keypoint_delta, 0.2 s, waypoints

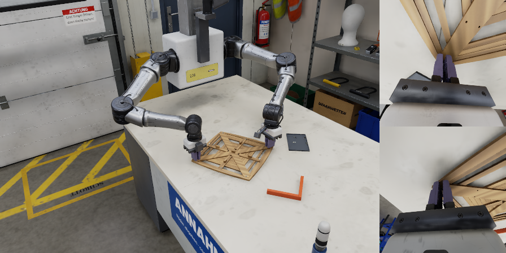R -26 871 1202, 0 100 0, 86 0 51, 6. L 336 867 1268, 0 100 0, -48 0 88, 5. Base. Camera 896, -3 51 86, 100 6 0

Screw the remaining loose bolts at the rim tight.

R499500501504501521499501478 L499502500524500505476500495 B500500500
